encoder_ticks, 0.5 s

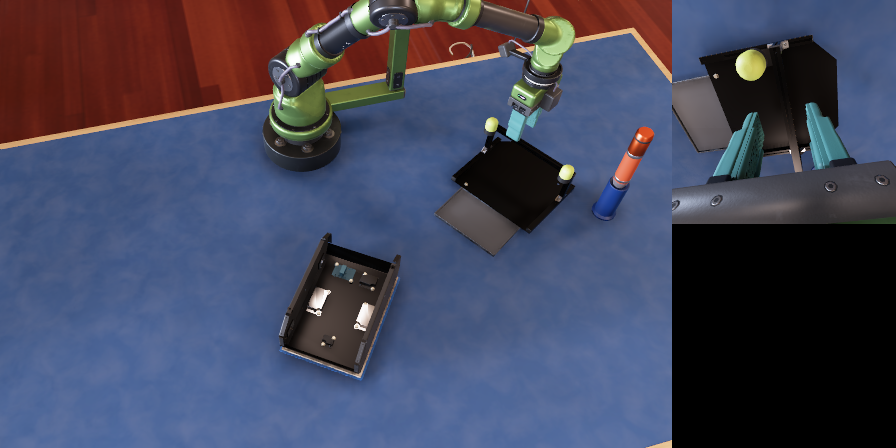R joints -34 36 46 91 -52 79 35, 183 411 128, 2 -3 -100, -52 86 -4, 44. Camera 962 -178 1086, -55 15 -82, 26 97 0
1659,2458,2577,3088,1460,2942,2443,44

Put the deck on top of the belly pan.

1636,2528,2541,3022,1431,2936,2424,30
